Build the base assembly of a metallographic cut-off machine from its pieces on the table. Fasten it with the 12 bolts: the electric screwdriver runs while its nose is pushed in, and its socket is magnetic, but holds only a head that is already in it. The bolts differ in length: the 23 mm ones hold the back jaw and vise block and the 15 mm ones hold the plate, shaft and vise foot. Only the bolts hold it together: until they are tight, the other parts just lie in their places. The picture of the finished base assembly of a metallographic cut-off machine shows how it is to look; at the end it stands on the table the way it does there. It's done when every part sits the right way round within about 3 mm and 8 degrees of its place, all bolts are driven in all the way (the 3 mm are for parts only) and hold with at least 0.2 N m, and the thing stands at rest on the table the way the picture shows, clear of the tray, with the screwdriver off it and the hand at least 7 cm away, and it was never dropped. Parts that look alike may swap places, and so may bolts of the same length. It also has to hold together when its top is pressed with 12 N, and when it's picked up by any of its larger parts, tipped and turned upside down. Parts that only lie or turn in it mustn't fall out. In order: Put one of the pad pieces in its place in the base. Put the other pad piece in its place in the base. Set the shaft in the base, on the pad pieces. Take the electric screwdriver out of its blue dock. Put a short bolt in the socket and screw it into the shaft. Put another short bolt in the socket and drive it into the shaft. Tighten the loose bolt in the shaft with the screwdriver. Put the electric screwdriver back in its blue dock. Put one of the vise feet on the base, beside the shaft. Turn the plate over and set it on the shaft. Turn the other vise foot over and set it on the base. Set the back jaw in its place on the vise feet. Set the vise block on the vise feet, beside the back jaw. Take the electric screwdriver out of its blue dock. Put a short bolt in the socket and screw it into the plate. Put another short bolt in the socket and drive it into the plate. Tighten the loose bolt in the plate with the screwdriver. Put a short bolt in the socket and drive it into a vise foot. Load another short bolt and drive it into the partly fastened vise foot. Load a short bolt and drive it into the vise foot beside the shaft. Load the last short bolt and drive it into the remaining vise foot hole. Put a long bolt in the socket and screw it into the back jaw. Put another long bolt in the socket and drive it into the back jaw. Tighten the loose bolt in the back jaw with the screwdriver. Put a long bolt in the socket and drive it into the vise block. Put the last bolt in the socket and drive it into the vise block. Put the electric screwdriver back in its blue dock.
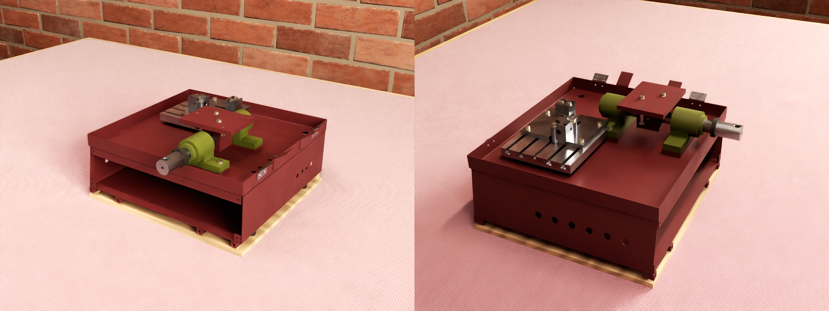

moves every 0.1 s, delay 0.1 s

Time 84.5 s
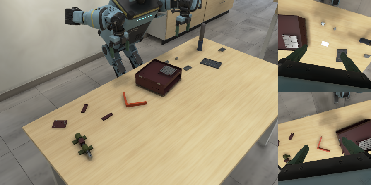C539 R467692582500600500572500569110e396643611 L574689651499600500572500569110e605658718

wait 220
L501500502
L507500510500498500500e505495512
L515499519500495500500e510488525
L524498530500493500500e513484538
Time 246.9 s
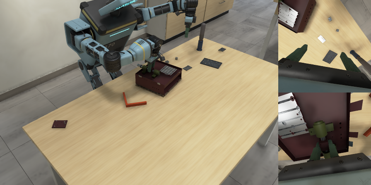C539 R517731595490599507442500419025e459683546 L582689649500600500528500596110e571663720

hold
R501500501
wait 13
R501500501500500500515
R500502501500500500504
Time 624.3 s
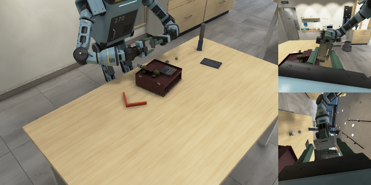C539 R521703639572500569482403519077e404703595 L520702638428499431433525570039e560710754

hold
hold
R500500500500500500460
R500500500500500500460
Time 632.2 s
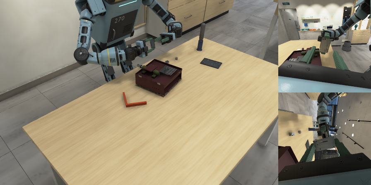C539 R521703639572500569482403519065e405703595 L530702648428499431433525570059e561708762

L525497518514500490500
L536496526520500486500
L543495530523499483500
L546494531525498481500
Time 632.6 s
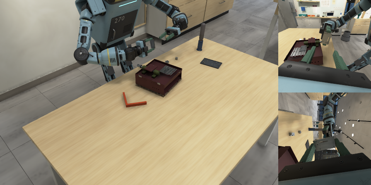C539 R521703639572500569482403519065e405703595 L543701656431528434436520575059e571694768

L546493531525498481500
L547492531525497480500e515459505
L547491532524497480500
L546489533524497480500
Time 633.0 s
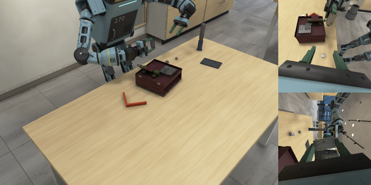C539 R521703639572500569482403519065e405703595 L563698670447568449437509577059e579674773

L547487534524496480500
L547486536524496479500
L547487536523496479500
L547489535521496480500
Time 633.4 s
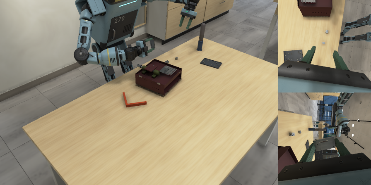C539 R521703639572500569482403519065e405703595 L583692685474594476434502575059e583664772

L540492529518496483500
L529494519514498487500e503489494
L517496510509499492500
hold
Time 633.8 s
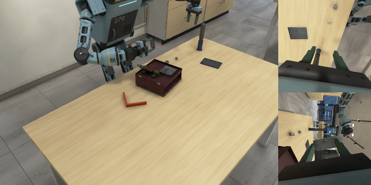C539 R521703639572500569482403519065e405703595 L599688696497600498430499572059e584658770

hold
hold
L500500500
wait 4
R503502496497500503500
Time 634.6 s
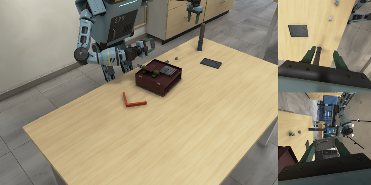C539 R521703639572500569482403519065e405703595 L600688697498600500430499572059e584657769

R507505491493500508500
R513508482488500514500
R516511475484500518500e524454468
R518512469481500521500
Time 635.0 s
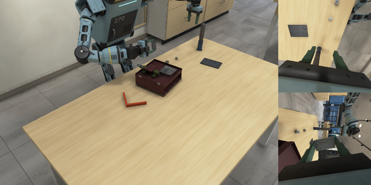C539 R524705636571515569493404528065e408695589 L600688697498600500430499572059e584657769

R519513467480501523500
R519513467480501523500
R518512466479501523500
R517512466479501523500
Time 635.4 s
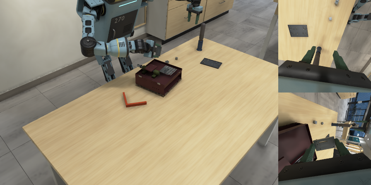C539 R532711622560555558522419554065e423676579 L600688697498600500430499572059e584657769

R516513467479502522500e546466503
R516513467479502522500
R516510466479501522500
R516510467480501522500
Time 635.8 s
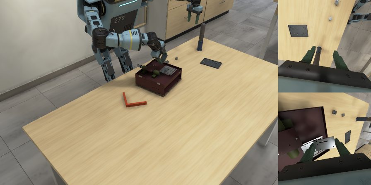C539 R540716607537587534546451574065e443661580 L600688697499600500430499572059e584657769

R517508467479501522500
R514511473482501518500
R509518481487501513500
R504520489493500508500
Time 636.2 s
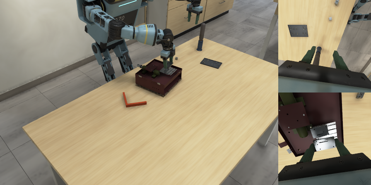C539 R546720593508600506557491582065e466654591 L600688697498600500430499572059e584657769

R501517497
R500512501
R500508502500500500500
R500505502
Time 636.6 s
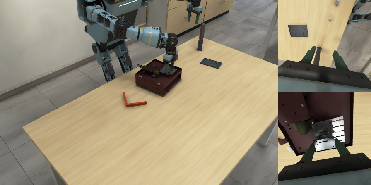C539 R547727590501600500558500582065e471658597 L600688697498600500430499572059e584657769

hold
R500501500
hold
hold
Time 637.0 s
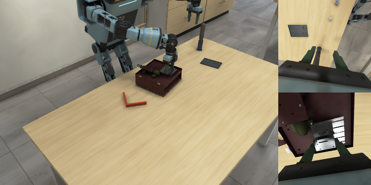C539 R547728590500600499558500582065e472658597 L600688697498600500430499572059e584657769

hold
hold
hold
R500500500
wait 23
R500501500
R499502500501499501500
R499504500
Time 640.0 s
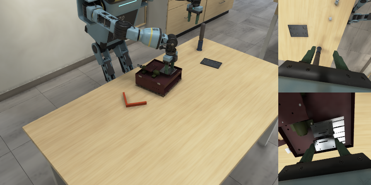C539 R547729590500600500558500582065e472659597 L600688697498600500430499572059e584657769

R500505500
R500506500
R500504500
R500503500e501498500
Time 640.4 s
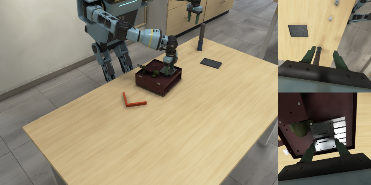C539 R547731590500600500557500582065e472660598 L600688697498600500430499572059e584657769

R500502500
R500501500
R501500500
hold
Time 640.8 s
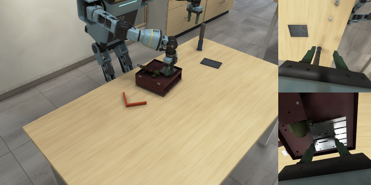C539 R547732590500600500557500582065e473660598 L600688697498600500430499572059e584657769

R501500501
R501500502
hold
R500500502
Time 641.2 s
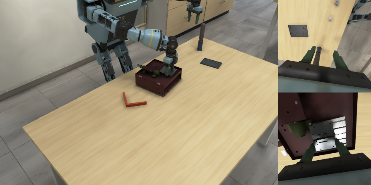C539 R548732590500600500557500582065e473660599 L600688697498600500430499572059e584657769

R501500502
hold
R501500501
hold
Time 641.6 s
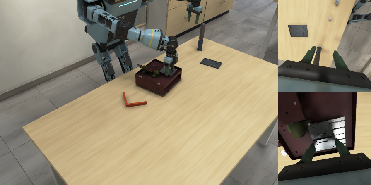C539 R548732591500600500557500582065e473660599 L600688697498600500430499572059e584657769

R500501500
hold
R499502499
hold
R500501500
hold
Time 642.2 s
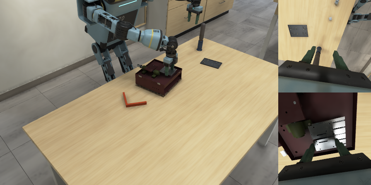C539 R548732591500600500557500582065e473660599 L600688697498600500430499572059e584657769

hold
hold
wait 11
R500501500500500500514
R500501500500500500505
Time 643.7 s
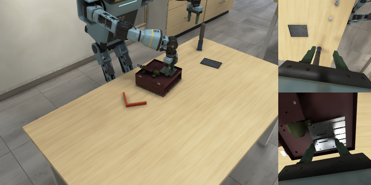C539 R548732591500600500557500582066e473660599 L600688697498600500430499572059e584657769

hold
hold
R500498500
R500491500
R501483499500500500505
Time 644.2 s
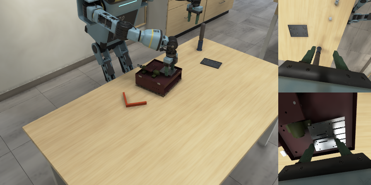C539 R548732591500600500557500582070e473660599 L600688697498600500430499572059e584657769

R502479499
R502480500500500500508
R501484500
R500490499
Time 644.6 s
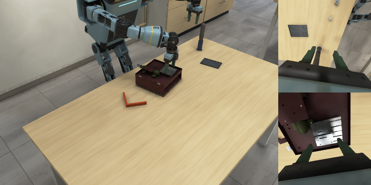C539 R548724591500600500557500582080e473656598 L600688697498600500430499572059e584657769

R499496499
hold
hold
hold
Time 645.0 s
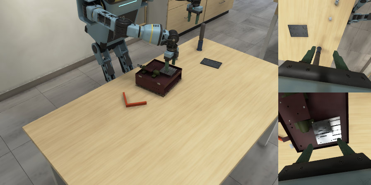C539 R548722590500600500557500582080e473655597 L600688697498600500430499572059e584657769

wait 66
R498491500 L498505499499493500500
R495480500 L496511498497483501500
R482476496e480482482 L493517497496472502500
R466479492 L490521495495463504500
